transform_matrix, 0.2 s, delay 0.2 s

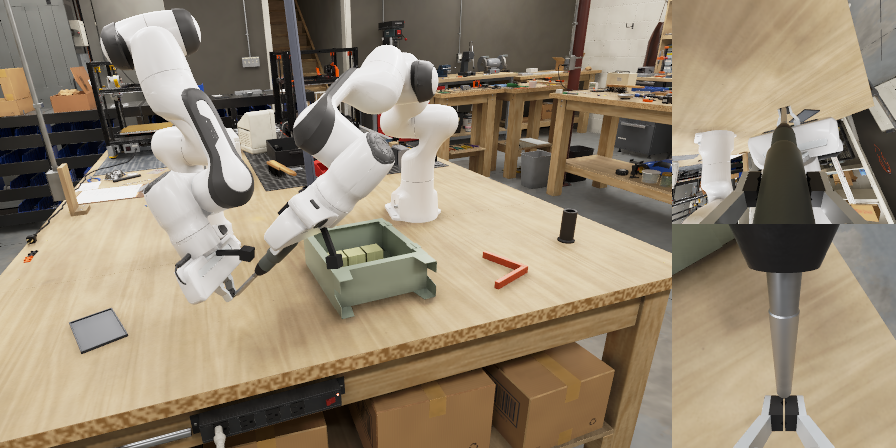R 526 -328 93, 22 37 -90, 86 -50 0, 2. L 595 -209 214, -36 -61 -71, 73 -65 20, 37. Camera 1413 -333 582, -89 26 -37, 30 95 -5
right matrix: 0.453 0.865 0.217 0.526 0.781 -0.502 0.372 -0.328 0.430 0.001 -0.903 0.093; gripper: 0.002
left matrix: 0.581 0.732 -0.356 0.595 0.447 -0.653 -0.612 -0.209 -0.680 0.196 -0.706 0.214; gripper: 0.037

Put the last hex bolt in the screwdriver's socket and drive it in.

right matrix: 0.451 0.865 0.217 0.526 0.781 -0.501 0.373 -0.328 0.432 0.001 -0.902 0.093; gripper: 0.000
left matrix: 0.435 0.826 -0.359 0.595 0.553 -0.560 -0.617 -0.210 -0.710 0.070 -0.700 0.213; gripper: 0.027
